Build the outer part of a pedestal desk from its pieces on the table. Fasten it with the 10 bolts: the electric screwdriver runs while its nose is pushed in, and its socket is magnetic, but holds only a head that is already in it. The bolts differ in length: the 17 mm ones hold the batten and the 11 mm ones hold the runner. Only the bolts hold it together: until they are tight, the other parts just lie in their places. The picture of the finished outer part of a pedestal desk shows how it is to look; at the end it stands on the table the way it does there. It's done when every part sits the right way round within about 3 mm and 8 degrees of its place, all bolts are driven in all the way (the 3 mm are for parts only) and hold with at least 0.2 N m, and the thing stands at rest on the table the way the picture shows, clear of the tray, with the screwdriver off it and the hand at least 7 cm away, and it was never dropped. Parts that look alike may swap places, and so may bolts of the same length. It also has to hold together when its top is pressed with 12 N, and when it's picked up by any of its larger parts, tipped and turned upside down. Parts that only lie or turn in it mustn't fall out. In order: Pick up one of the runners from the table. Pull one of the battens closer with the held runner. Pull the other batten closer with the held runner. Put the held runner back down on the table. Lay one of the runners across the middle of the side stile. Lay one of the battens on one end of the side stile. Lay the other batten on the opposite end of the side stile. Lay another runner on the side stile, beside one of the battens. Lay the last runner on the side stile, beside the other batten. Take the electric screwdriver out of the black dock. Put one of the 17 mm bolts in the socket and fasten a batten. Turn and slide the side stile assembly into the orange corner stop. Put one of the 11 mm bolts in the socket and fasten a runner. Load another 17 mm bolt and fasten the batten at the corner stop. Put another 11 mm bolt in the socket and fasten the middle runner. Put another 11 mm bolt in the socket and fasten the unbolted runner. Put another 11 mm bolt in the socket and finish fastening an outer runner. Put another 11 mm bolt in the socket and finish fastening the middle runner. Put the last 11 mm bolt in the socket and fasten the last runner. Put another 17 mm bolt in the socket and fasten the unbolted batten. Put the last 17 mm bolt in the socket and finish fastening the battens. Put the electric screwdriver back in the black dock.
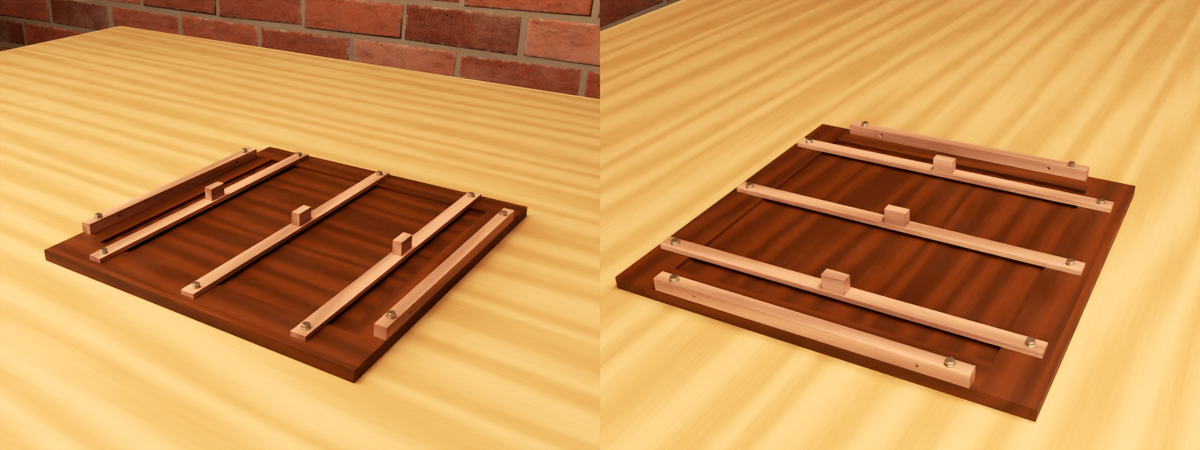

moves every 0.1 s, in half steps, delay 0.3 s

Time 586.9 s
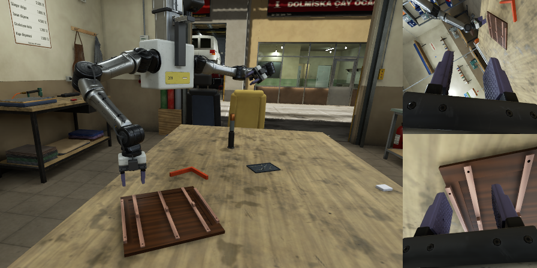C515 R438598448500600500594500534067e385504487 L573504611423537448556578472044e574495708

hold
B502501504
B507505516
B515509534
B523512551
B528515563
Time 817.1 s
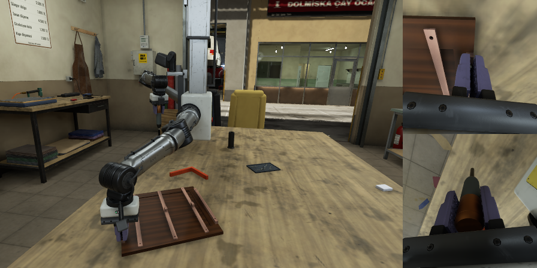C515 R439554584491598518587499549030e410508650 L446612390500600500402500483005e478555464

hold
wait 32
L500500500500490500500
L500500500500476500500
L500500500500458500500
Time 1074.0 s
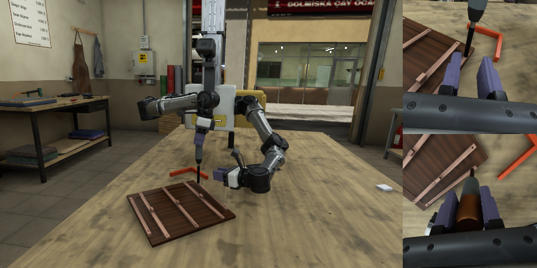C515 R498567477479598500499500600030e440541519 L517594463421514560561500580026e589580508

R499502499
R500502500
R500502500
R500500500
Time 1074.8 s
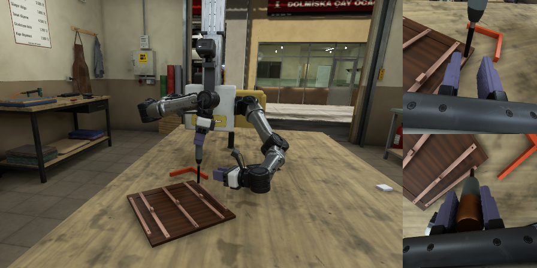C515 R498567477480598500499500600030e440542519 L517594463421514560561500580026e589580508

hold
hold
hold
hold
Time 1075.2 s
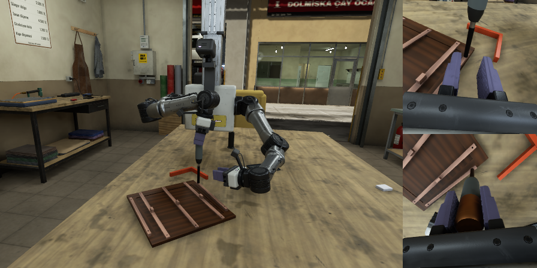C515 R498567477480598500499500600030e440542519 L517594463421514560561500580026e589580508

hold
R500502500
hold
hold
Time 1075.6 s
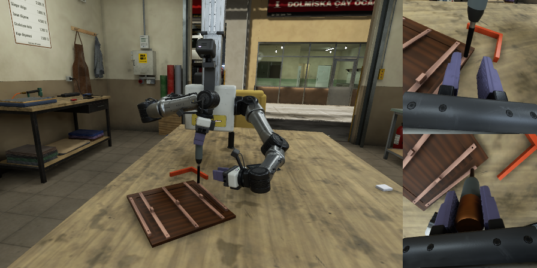C515 R498567477480598500499500600030e440542519 L517594463421514560560500580026e589580508

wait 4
R500500500
hold
R500502500
hold
R500500500
hold
R500502500
hold
hold
hold
R499500501
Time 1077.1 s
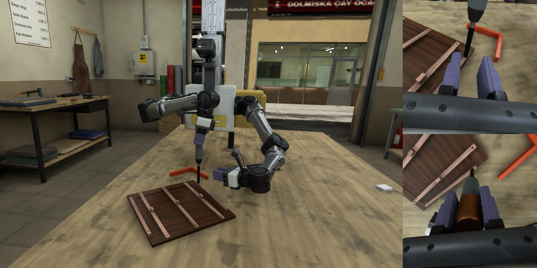C515 R498567477480598500499500600030e441542519 L517594463421514560561500580026e589580508

hold
R500502500
hold
hold
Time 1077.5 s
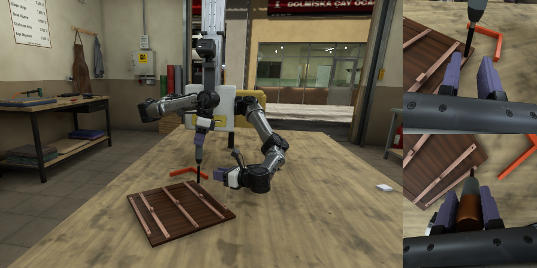C515 R498567477480598500499500600030e440542519 L517594463421514560560500580026e589580508

hold
hold
R500500500
hold
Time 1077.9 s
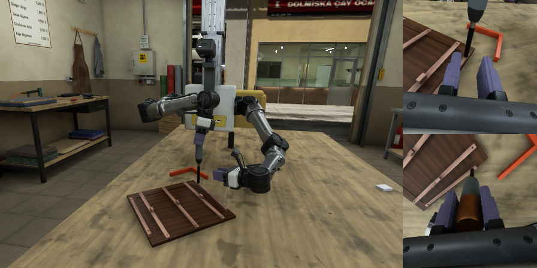C515 R498567477480598500499500600030e441542519 L517594463421514560561500580026e589580508

hold
R500502500
hold
hold
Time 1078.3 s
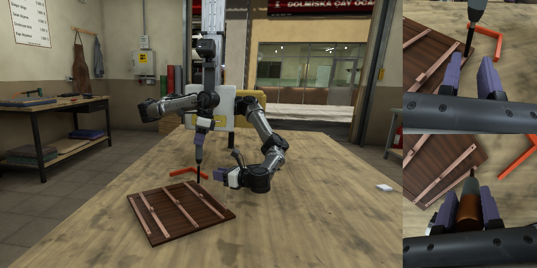C515 R498567477480598500499500600030e441542519 L517594463421514560560500580026e589580508

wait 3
R500500500
L496500504
L491502508
R500502500 L481506515
L470508522
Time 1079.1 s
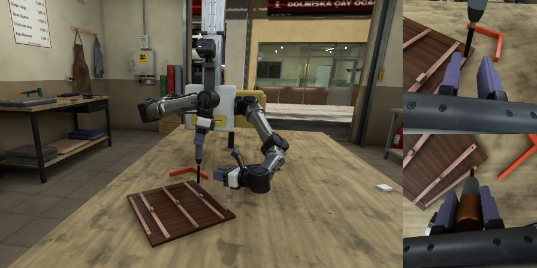C515 R498567477480598500499500600030e441542519 L516594463421514560561500580026e589580508

L465510528
L464510529
L464510529
L465508528
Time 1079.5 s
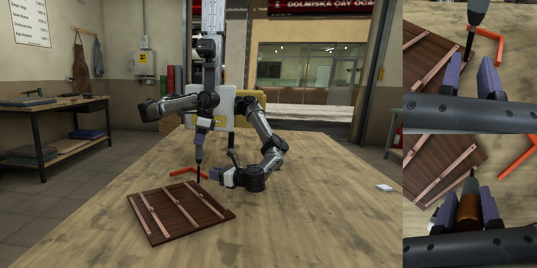C515 R498567477479598500499500600030e441542519 L511595467421514560561500580026e589583510

R500500500 L473508521
L482506514
L491504508
R500502500
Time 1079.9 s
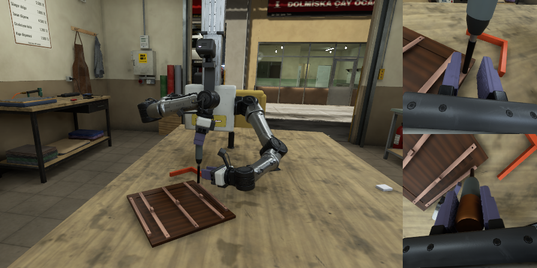C515 R498567477480598500499500600030e441542519 L504597473421514560561500580026e588586511

hold
hold
hold
hold
hold
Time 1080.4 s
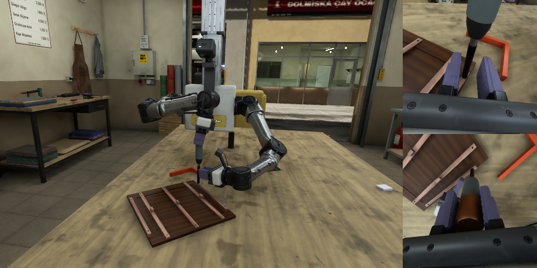C515 R498567477480598500499500600030e441542519 L503598474421514560560500580026e588586512

R500500500
hold
R500502500
hold
hold
R500500500
hold
R500502500
hold
hold
hold
R499500501
hold
R500502500
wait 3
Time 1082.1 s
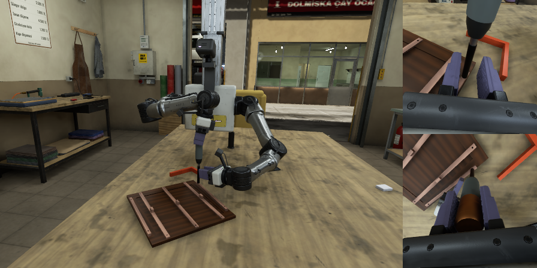C515 R498567477480598500499500600030e440542519 L503598474421514560560500580026e588586512

hold
R500500500
hold
hold
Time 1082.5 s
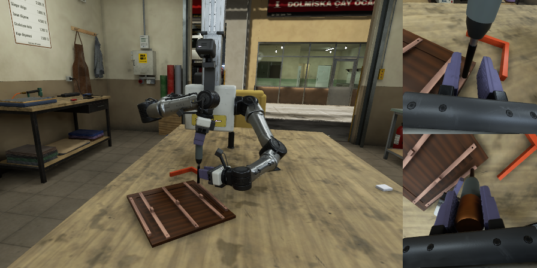C515 R498567477480598500499500600030e441542519 L503597474421514560560500580026e588586512

R500502500
hold
hold
hold
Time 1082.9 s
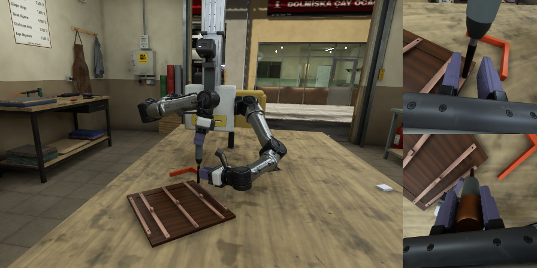C515 R498567477480598500499500600030e441542519 L503598474421514560560500580026e588586512

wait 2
R500500500
Re496488502
Re492464503
Re490446505
Re492438506
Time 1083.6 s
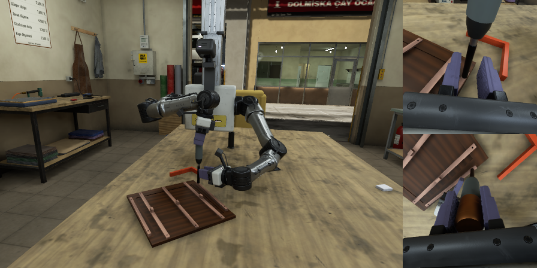C515 R498567477479598500499500600030e440541519 L503598474421514560561500580026e588587512

Re495438509
Re499438510
Re502444510
hold
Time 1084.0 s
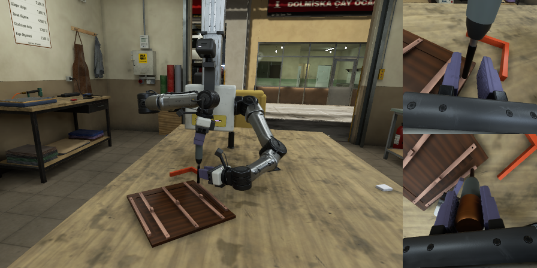C515 R498567477480598500499500600030e439529520 L503597474421514560561500580026e588586512

hold
hold
hold
hold
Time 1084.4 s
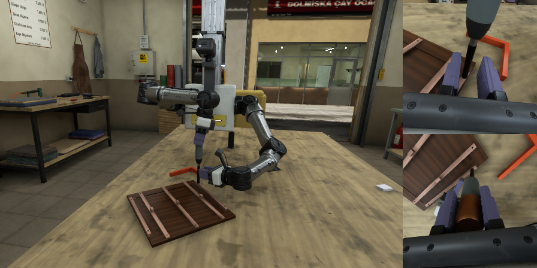C515 R498567477480598500499500600030e439522522 L503598474421514560561500580026e588586512

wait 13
L499500501
L496500502500500500503
L492500506
L486502509500500500496
L484502512
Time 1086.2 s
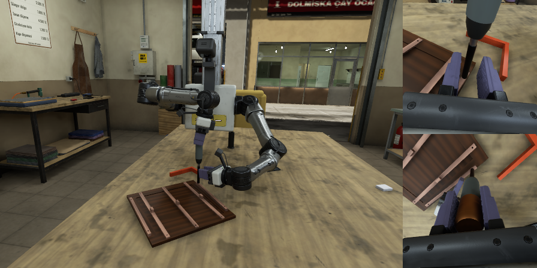C515 R498567477480598500499500600030e439522522 L503597474421514560560500580026e588586512

L484502512500500500492
L484502512
L485504511
L489502509
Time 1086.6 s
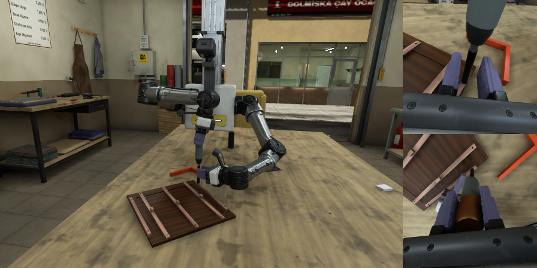C515 R498567477480598500499500600030e439522522 L500598476421514560560500580021e587587512

L492500506
hold
hold
hold
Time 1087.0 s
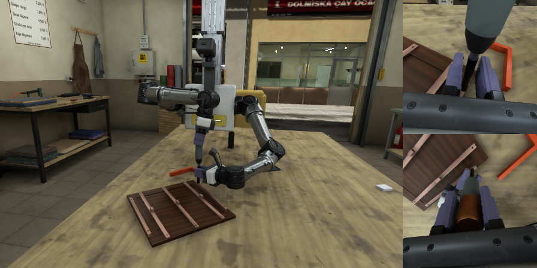C515 R498567477480598500499500600030e439522522 L497598478421514560560500580021e587588513

hold
hold
L500500500500500500479
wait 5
R500502500
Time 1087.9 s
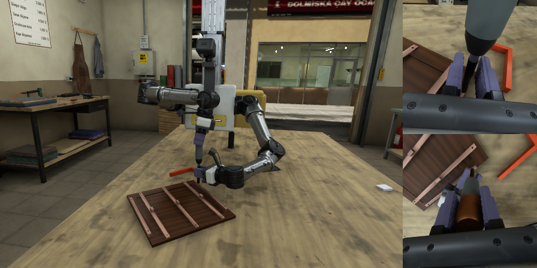C515 R498567477480598500499500600030e439522522 L497598478421514560560500580011e587588513

hold
hold
hold
hold
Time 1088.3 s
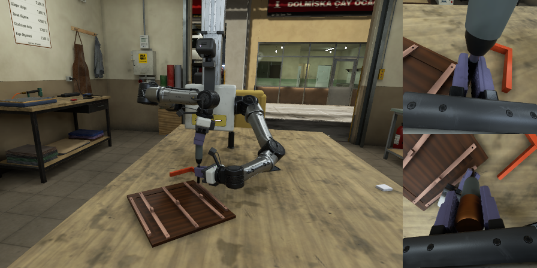C515 R498567477480598500499500600030e439522521 L497598478421515560560500580009e587588513

hold
hold
hold
hold
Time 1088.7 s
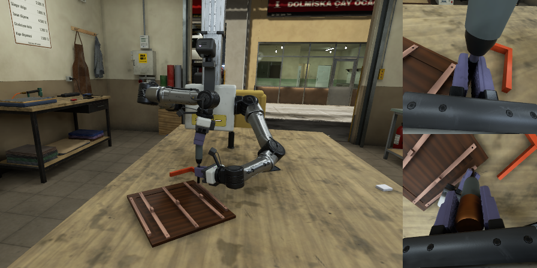C515 R498567477480598500499500600030e439522521 L497598478421514560560500580009e587588513

hold
hold
hold
hold
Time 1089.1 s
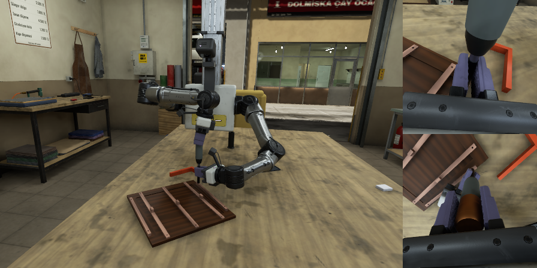C515 R498567477480598500499500600030e439522521 L497598478421514560560500580009e587588513

hold
hold
hold
hold
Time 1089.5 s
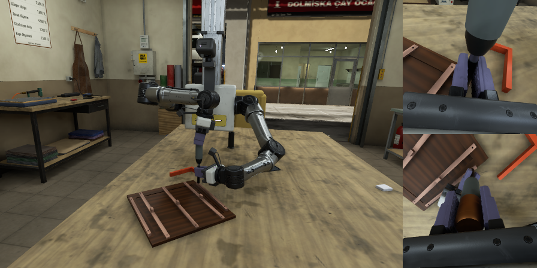C515 R498567477480598500499500600030e439522522 L497598478421515560560500580010e587588513

hold
hold
hold
hold
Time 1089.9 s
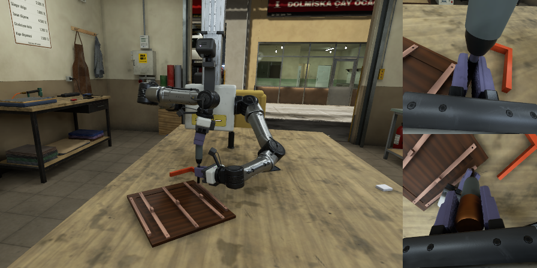C515 R498567477480598500499500600030e439522522 L497598478421515560560500580010e587588513

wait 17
L500500500500490500500
L499500499500480500500
L499500499500474500500
L499500499500474500500
L499500499500474500500e542512516
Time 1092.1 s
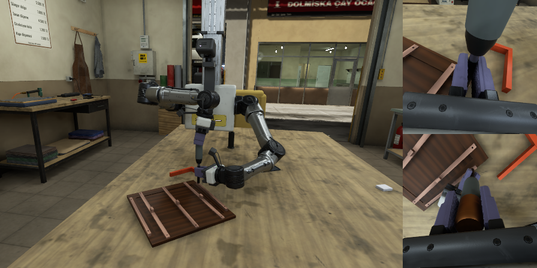C515 R498567477480598500499500600030e439522521 L497598478419515556557500582010e590589514

Re499496501 L499500499500472500500
L499500499500472500500
L499500499500474503500
L500502500500474503500
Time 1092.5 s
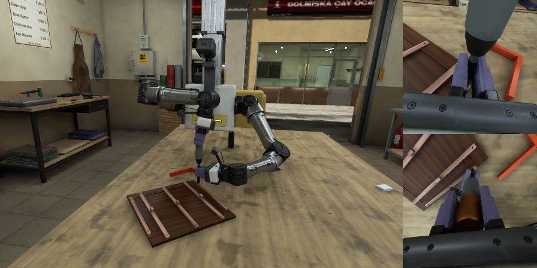C515 R498567477479598500499500600030e439522522 L497598478410515540541500591010e597592517

L500502500500474500500
L500502500500474500500
L500502500500474500500
L500502500500474500500
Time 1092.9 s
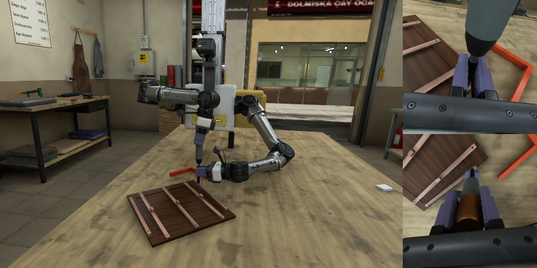C515 R498567477479598500499500600030e439521522 L496598477403514522522500598009e604594521

L501500499500476500500
L500500500500484500500
hold
L501500501
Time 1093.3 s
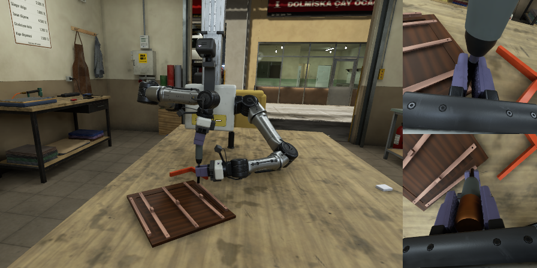C515 R498567477479598500499500600030e439521522 L496598476401514503504500600010e608594524

hold
hold
hold
hold
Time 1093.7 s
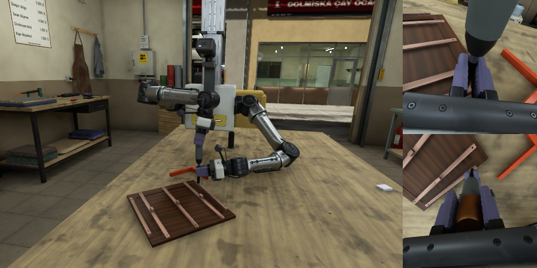C515 R498567477480598500499500600030e439521522 L496598476401514499499500600009e609594524

hold
hold
hold
hold
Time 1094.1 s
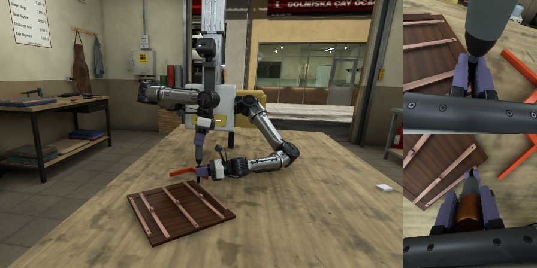C515 R498567477480598500499500600030e439521522 L496598476401514499499500600009e609594524

hold
hold
hold
hold
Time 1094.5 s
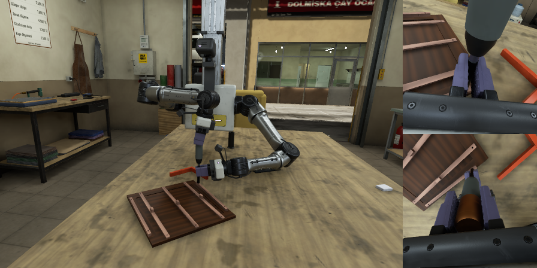C515 R498567477480598500499500600030e439521522 L496598476401514499499500600009e609594524

hold
hold
hold
hold
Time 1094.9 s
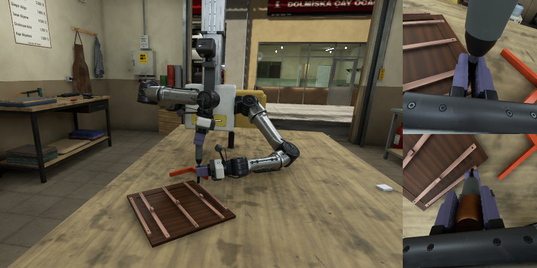C515 R498567477480598500499500600030e439521522 L496598476401514499499500600009e609594524

hold
hold
hold
hold
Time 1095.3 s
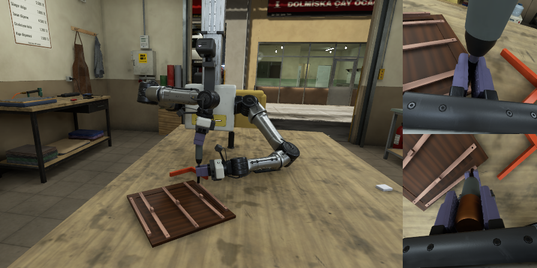C515 R498567477479598500499500600030e439521522 L496598476401514499499500600009e609594524

hold
hold
hold
hold
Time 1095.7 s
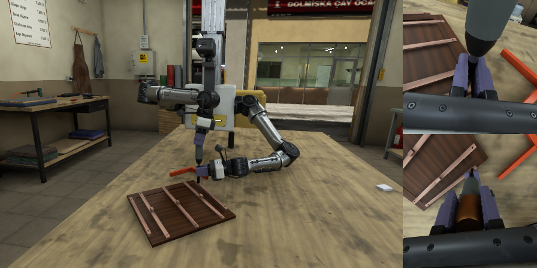C515 R498567477479598500499500600030e439521522 L496598476401514499499500600009e609594524

hold
hold
hold
hold
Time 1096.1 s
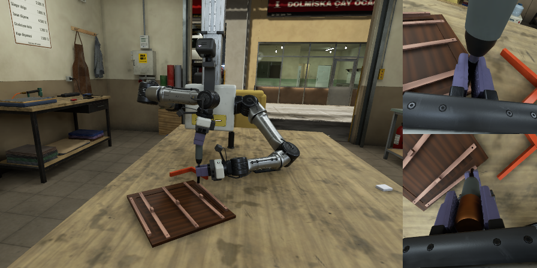C515 R498567477480598500499500600030e439521522 L496598476401514499499500600009e609594524

hold
hold
hold
hold
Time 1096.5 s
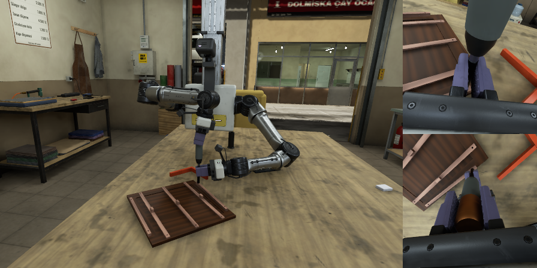C515 R498567477479598500499500600030e439521522 L496598476401514499499500600009e609594524

hold
hold
hold
hold
